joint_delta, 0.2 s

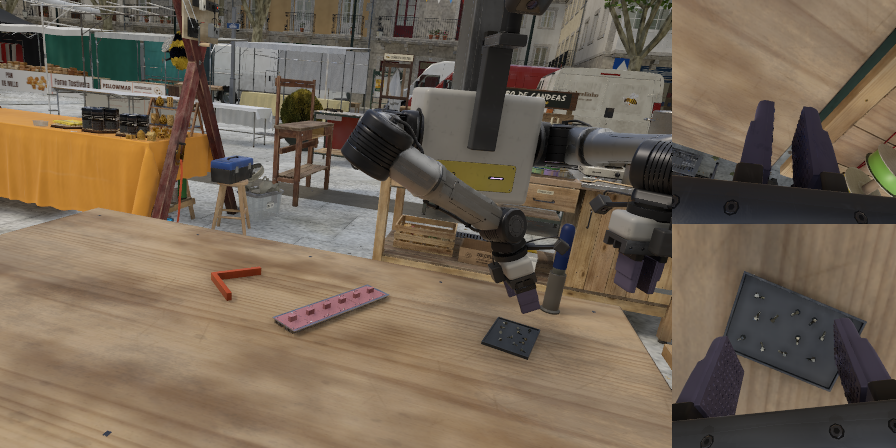R joints 93 14 -119 121 -117 42 31, 346 59 99, 2 42 -91, 100 -4 0, 70. L joints 98 19 -98 74 98 -87 53, 619 86 257, 0 0 -100, 0 100 0, 18. Torso joints 301. Base. Camera 1262 -411 501, -96 6 -28, 4 100 9

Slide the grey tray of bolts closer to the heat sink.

R500500500500500500500460 L500500500499501499499500 B500500500
